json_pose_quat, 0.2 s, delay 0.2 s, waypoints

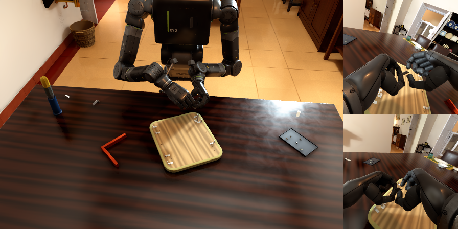R 434 72 162, -11 50 -86, 73 62 27, 6, tips 17 32 107, 18 62 108, 7 44 74, -10 40 66, -22 40 59. L 432 80 144, 77 -47 -44, -57 -82 -11, 0, tips 17 -39 106, 19 -51 108, 6 -45 62, -10 -43 56, -22 -42 51. Base. Camera 1337 80 943, -73 -8 -68, -10 100 -1
{"right": {"position": [0.434, 0.072, 0.162], "rotation": [0.153, -0.375, -0.888, -0.218], "gripper": 0.006, "thumb": [0.017, 0.032, 0.107], "index": [0.018, 0.062, 0.108], "middle": [0.007, 0.044, 0.074], "ring": [-0.010, 0.040, 0.066], "little": [-0.022, 0.040, 0.059]}, "left": {"position": [0.432, 0.080, 0.144], "rotation": [0.112, 0.801, -0.280, 0.517], "gripper": 0.000, "thumb": [0.017, -0.039, 0.106], "index": [0.019, -0.051, 0.108], "middle": [0.006, -0.045, 0.062], "ring": [-0.010, -0.043, 0.056], "little": [-0.022, -0.042, 0.051]}, "base": [0.000, 0.000, 0.000]}

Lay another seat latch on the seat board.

{"right": {"position": [0.433, 0.078, 0.153], "rotation": [0.152, -0.375, -0.888, -0.219], "gripper": 0.005, "thumb": [0.017, 0.033, 0.107], "middle": [0.007, 0.044, 0.073], "little": [-0.021, 0.040, 0.059]}, "left": {"rotation": [0.112, 0.801, -0.279, 0.517], "thumb": [0.018, -0.045, 0.103], "index": [0.020, -0.046, 0.105], "middle": [0.006, -0.044, 0.063], "little": [-0.021, -0.042, 0.051]}}
